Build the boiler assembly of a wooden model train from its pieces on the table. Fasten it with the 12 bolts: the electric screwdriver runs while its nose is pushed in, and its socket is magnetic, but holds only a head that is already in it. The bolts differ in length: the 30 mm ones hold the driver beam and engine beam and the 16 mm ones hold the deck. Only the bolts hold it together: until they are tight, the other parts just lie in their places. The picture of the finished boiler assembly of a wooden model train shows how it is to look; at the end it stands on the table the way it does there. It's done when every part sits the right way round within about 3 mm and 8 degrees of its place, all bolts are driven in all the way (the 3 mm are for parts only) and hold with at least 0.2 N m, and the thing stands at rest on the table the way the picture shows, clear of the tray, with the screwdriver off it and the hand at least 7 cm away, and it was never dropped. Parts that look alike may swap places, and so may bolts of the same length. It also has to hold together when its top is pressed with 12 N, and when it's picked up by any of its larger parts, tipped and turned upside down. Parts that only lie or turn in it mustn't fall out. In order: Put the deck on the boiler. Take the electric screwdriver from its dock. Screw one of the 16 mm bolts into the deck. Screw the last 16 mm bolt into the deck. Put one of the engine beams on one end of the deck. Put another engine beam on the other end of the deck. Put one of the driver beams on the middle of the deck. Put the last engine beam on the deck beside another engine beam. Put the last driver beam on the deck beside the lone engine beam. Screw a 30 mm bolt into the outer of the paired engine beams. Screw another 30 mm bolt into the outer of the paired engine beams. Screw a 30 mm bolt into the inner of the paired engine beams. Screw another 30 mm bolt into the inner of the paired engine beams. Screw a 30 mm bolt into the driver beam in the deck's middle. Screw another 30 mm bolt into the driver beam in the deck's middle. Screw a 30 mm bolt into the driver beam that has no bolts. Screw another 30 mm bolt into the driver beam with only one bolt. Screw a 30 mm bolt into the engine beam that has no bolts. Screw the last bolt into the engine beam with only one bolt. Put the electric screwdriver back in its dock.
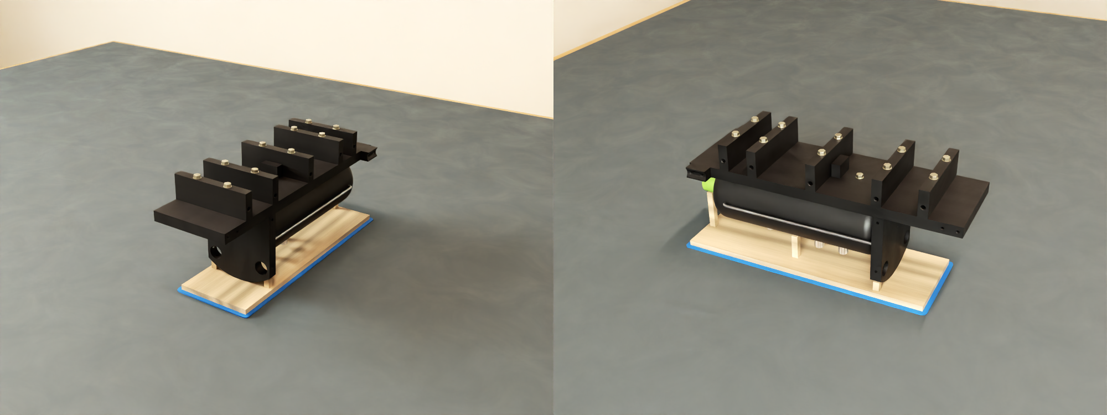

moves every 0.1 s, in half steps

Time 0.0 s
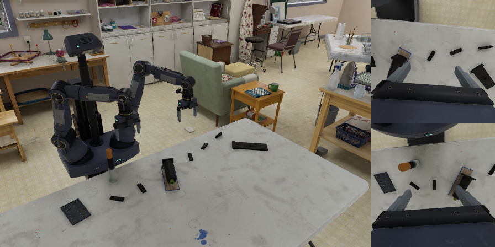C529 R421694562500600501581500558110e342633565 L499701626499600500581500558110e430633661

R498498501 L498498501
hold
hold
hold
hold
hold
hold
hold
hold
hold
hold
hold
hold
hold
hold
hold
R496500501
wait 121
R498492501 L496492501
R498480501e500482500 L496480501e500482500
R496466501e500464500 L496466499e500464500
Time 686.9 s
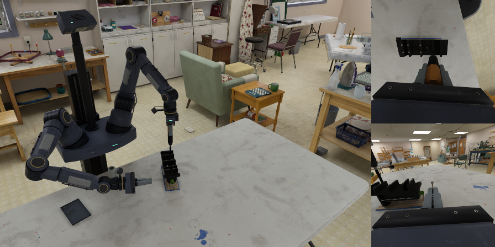C529 R454736521598506518518501402002e325701504 L475703583499600500490500600028e427604630

hold
L499506502
hold
L499506502
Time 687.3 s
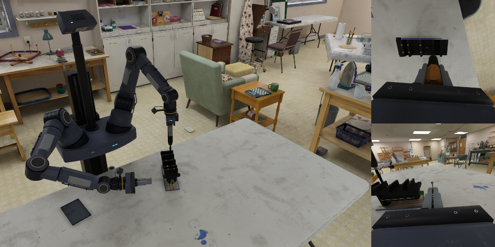C529 R454736521598506518518501402002e325701504 L475703583499600500490500600028e427604630

hold
hold
hold
hold
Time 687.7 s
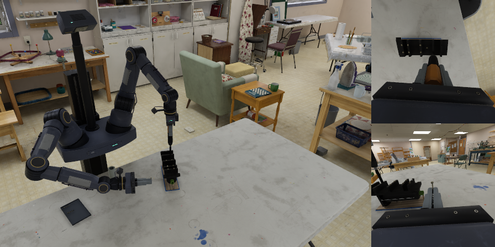C529 R454736521598506518518501402002e325701504 L475703583499600500490500600028e427604630

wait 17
L499500502
L500494500500502500500
L495488491500508500500
L489480476499516498500
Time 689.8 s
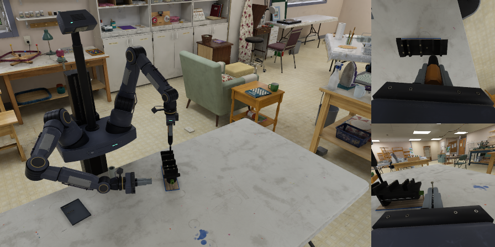C529 R454736521598506518518501402002e325701504 L475703583499600502492498600028e427604629

L480470452498530499500
L473470435496542501500
L468476424498552501500
L464478417498556501500
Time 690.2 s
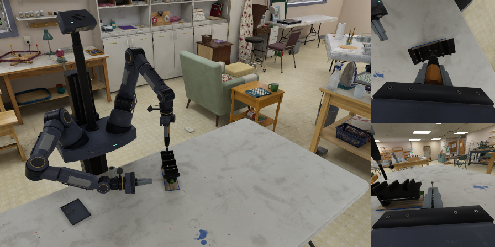C529 R454736521598506518518501402002e324701504 L470697569500600500523500597028e426604625

L463478415500558500500
L466480418500558500500
L468482416500560500500
L470482415500558500500
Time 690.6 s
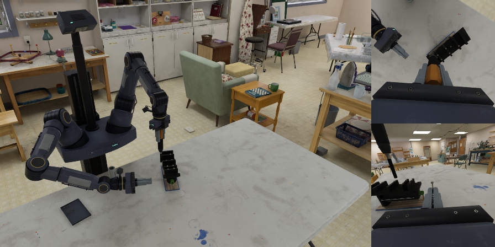C529 R454736521598506518518501402002e324701504 L463693550500600501563500578028e427608615

L469480413498558501500
L470480415498558501500
L471482421500556500500
L472486423499554498500
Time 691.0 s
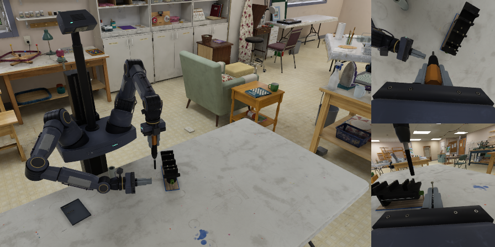C529 R454736521598506518518501402002e324701504 L457689531499600501590500543028e427615602

L479494440498542499500
L484500457498532501500
L491504476498520501500
L496508493
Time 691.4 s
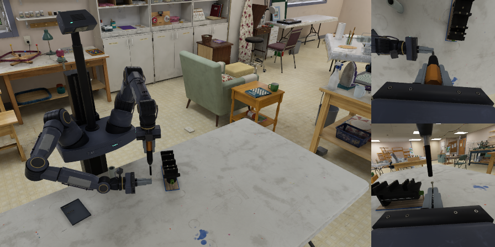C529 R454736521598506518518501402002e324701504 L453690520500600501598500519028e428621594

hold
L499502502500500500500
hold
hold
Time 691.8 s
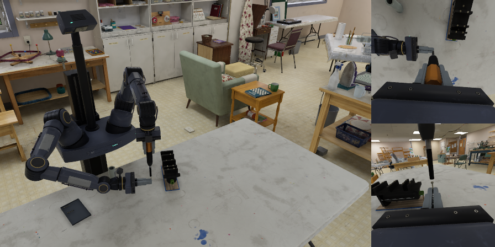C529 R454736521598506518518501402002e324701504 L453691520500600500598500518028e428621594

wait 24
L501498504
L501504504
L501506502
L499504502
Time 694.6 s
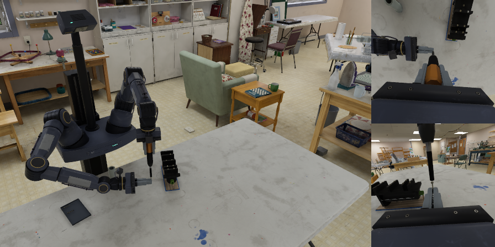C529 R454736521598506518518501402002e324701504 L453692520500600500598500519028e428621594

L499502502
L499500504
L499500504500492500500
L501498504500470500500
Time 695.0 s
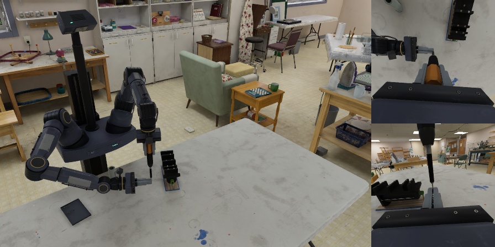C529 R454736521598506518518501402002e324701504 L453693520500600500598500521028e428621594

L499498502500446500500
L499498502500424500500
L499498504500408500500e476500488
L499498504500402500500
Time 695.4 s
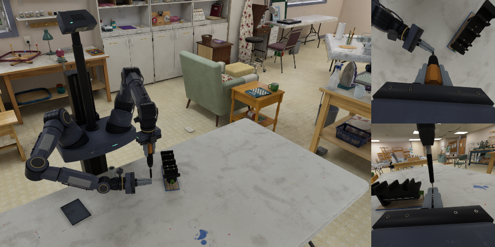C529 R454736521598506519519501402002e324701504 L454693520500600500573500569028e424621592

L497498505500402500500
R501496502 L499498504500400500500
L499498502500398500500
L499498502500398500500
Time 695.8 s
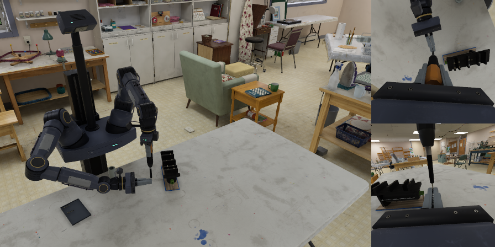C529 R454735521598506519519501402001e324701504 L453693520500600500506500600028e419620591

L497498503500398500500
L497498505500398500500
L499498504500402500500
L499498502500400500500
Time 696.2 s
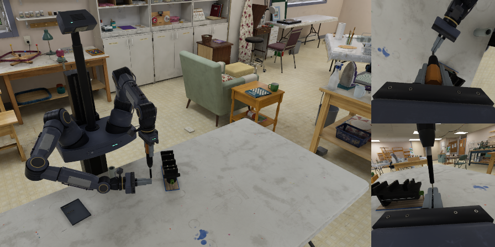C529 R454735521598506519519500402001e325701504 L453693521500600500434500575028e415621588

L499498502500404500500
L499498502500414500500
L499498502500428500500
L499498502500452500500
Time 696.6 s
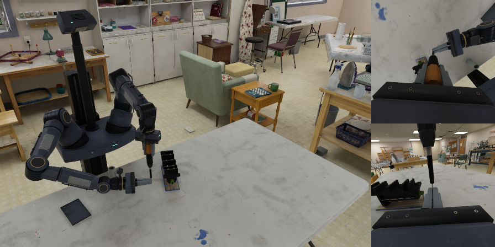C529 R454736520598506519519501402001e325701504 L453693520500600501402500520028e411623586

L499498502500474500500
L499496502500490500500
hold
L501494502500500500500
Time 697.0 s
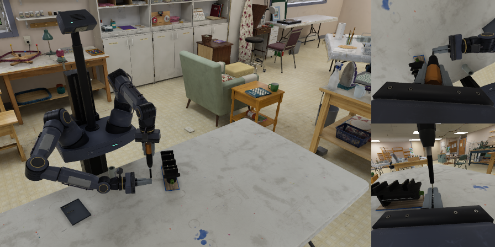C529 R454735520598506519519501402002e324701504 L453693520500600501400500508028e410623586

hold
hold
hold
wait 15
L499498504
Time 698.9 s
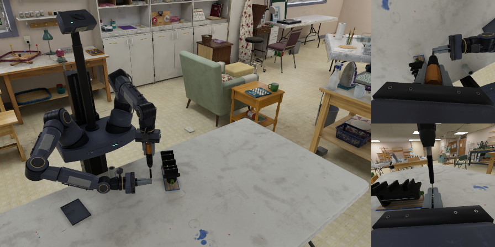C529 R454735520598506518518501402002e324701504 L453693520500600501400500508028e410623585

L499500504
hold
R499498502500500500515
R499498502500500500507
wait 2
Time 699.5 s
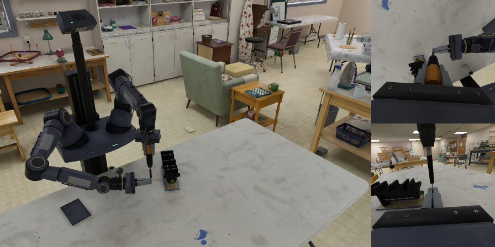C529 R453736521598506519519501402008e324701504 L453694520500600501400500508028e410623586

hold
hold
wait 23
R499498502
R492498502 L500492508500506500500
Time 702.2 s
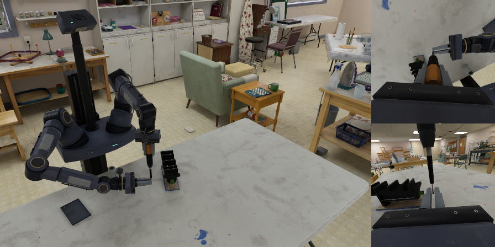C529 R453736521598506519519501402007e324701504 L453694520500600501400500508028e410623586

R483498499496500501500 L503486518500516500500e498492507
R468500497486498502500 L508480535500528500500
R455504494474496505500 L511478553500538500500
R450508493459494508500 L516478570500546500500
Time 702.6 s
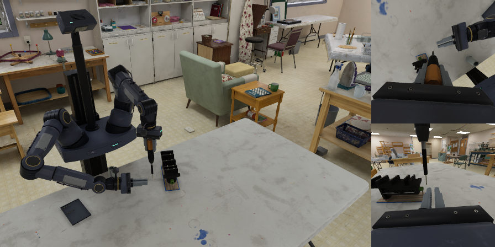C529 R447736519598510519520491402007e319697503 L454691527500600501404500527028e410618591

R445512491443490512500 L520478584500552500500
R445514491435488514500 L521480590501552502500
R445514491433484515500 L522486592501550502500
R445516491433480515500 L522490593500550500500
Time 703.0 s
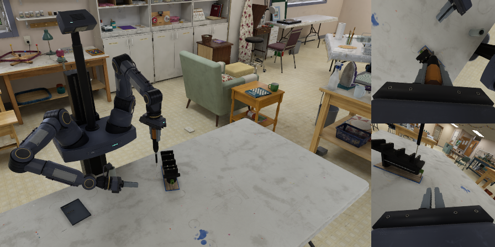C529 R435739517594528519531450419007e311686502 L459687546500600500422500563028e413608607

R445518491433478515500 L521492596500552500500
R445518491436474516500 L519498596502554501500
R445518489436470516500 L519504596502554501500
R443516489436466516500 L520510592500554500500
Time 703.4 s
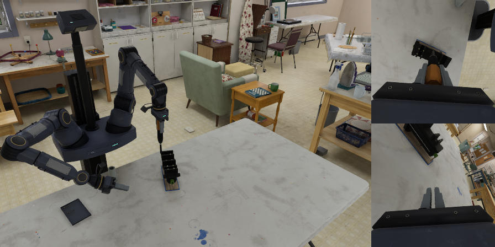C529 R423743514586547517550423460007e308670503 L463687567500600501453499588028e418602625

R443516489438464517500 L519516582500552500500
R443516489442462516500 L513518561500544500500
R443516489445458518500 L510520541500534500500
R439518490445456518500 L505516524500522500500
